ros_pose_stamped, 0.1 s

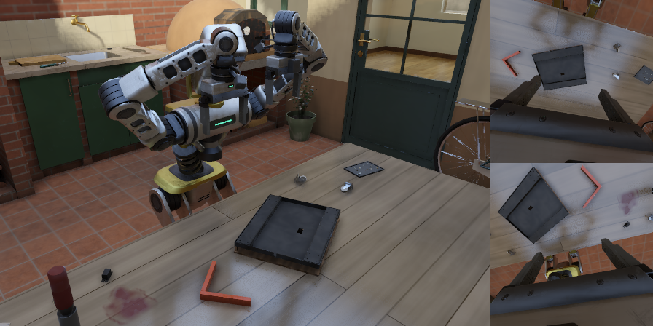R 352 -202 406, -3 2 -100, -5 -100 -2, 110. L 339 42 431, 0 0 -100, 0 100 0, 110. Base. Camera 1073 -831 748, -65 63 -43, 70 72 1
right_pose: {position: {x: 0.3522, y: -0.2016, z: 0.4059}, orientation: {x: -1.000, y: 0.023, z: 0.016, w: 0.009}}
right_gripper: {position: 0.1100}
left_pose: {position: {x: 0.3386, y: 0.0422, z: 0.4311}, orientation: {x: -0.001, y: -1.000, z: 0.000, w: 0.002}}
left_gripper: {position: 0.1100}
base: {forward: 0.0000, left: 0.0000, turn_left: 0.000}

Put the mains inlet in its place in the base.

right_pose: {position: {x: 0.3570, y: -0.1949, z: 0.3939}, orientation: {x: -0.999, y: 0.040, z: 0.022, w: 0.017}}
left_pose: {position: {x: 0.3387, y: 0.0424, z: 0.4315}, orientation: {x: -0.001, y: -1.000, z: 0.000, w: 0.002}}
base: {forward: -0.0002, left: 0.0000, turn_left: 0.000}
